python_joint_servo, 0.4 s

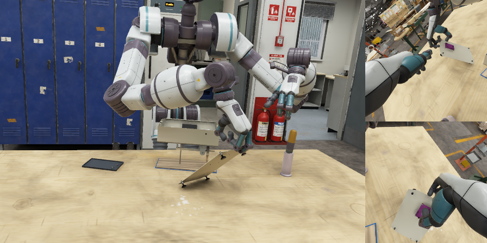R joints 69 15 -49 88 49 -94 19, 712 54 191, -35 -11 -93, 77 54 -35, 27, tips 24 25 133, 25 91 134, 9 55 93. L joints 35 49 -6 124 59 -85 4, 598 302 274, 0 0 -100, -87 50 0, 0, tips 83 -118 99, 33 -101 130, 7 -105 137. Torso joints 517. Base. Camera 1734 -310 532, -95 18 -24, 17 98 6
right.servo_j([1.205, 0.260, -0.851, 1.532, 0.855, -1.647, 0.326])
right.gripper.move(0.027)
right.move_thumb(0.024, 0.025, 0.133)
right.move_index(0.025, 0.091, 0.134)
right.move_middle(0.009, 0.055, 0.093)
left.servo_j([0.616, 0.848, -0.113, 2.156, 1.028, -1.488, 0.069])
left.gripper.move(0.000)
left.move_thumb(0.083, -0.118, 0.099)
left.move_index(0.033, -0.101, 0.130)
left.move_middle(0.007, -0.105, 0.137)
torso.move(0.517)
base.move(0.000, 0.000, 0.000)

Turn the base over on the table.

right.servo_j([1.196, 0.314, -0.833, 1.648, 0.894, -1.707, 0.371])
right.move_index(0.025, 0.091, 0.135)
right.move_middle(0.009, 0.054, 0.093)
left.servo_j([0.621, 0.848, -0.114, 2.158, 1.027, -1.491, 0.071])
left.move_index(0.034, -0.101, 0.129)
